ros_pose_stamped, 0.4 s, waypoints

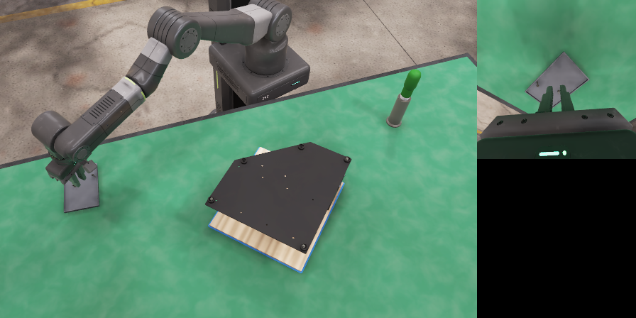R 218 -732 63, -7 -2 -100, 51 -86 -1, 14. Camera 996 -699 1057, -49 31 -81, 53 85 0
pose: {position: {x: 0.2184, y: -0.7320, z: 0.0629}, orientation: {x: 0.964, y: 0.264, z: -0.036, w: 0.003}}
gripper: {position: 0.0140}

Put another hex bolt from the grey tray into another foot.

pose: {position: {x: 0.2026, y: -0.7467, z: 0.0379}, orientation: {x: 0.963, y: 0.262, z: -0.060, w: 0.013}}
